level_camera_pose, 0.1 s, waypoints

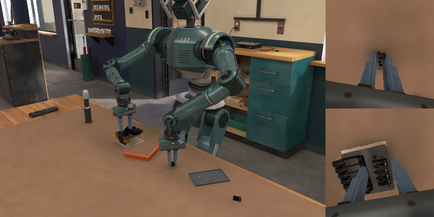R -205 623 1509, 1 100 -2, -76 -1 -65, 42. L 25 701 1278, 0 100 0, -98 0 -18, 13. Base. Camera 722, -1 33 94, 100 3 0
R449656627501600498424499435042 L506675570500600500402500482013 B500500500

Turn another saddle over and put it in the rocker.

R449655627503600494426498433044 L506673570500600500402500482000 B499500500
